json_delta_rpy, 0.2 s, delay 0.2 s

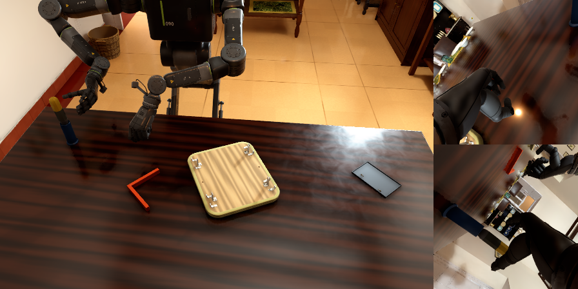R 459 -375 167, 76 -64 -9, 63 76 -12, 96, tips 15 -12 123, 21 106 124, 4 107 125, -12 107 122, -29 104 102. L 541 -85 80, 0 0 -100, -87 49 0, 13, tips 18 -27 106, 17 -67 108, 6 -43 74, -10 -41 66, -21 -39 59. Base. Camera 1468 303 943, -73 -8 -68, -10 100 -1

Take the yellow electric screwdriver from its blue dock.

{"right": {"position": {"x": 15.1, "y": -13.9, "z": -2.4}, "thumb": {"thumb_x": 0.0, "thumb_y": 1.5, "thumb_z": 0.5}, "index": {"index_x": 0.0, "index_y": -1.6, "index_z": 0.5}, "middle": {"middle_x": 0.0, "middle_y": -1.5, "middle_z": 0.0}, "ring": {"ring_x": 0.0, "ring_y": -2.6, "ring_z": 0.1}, "little": {"little_x": 0.5, "little_y": -1.5, "little_z": 0.9}}, "left": {"grip": 0.14}}
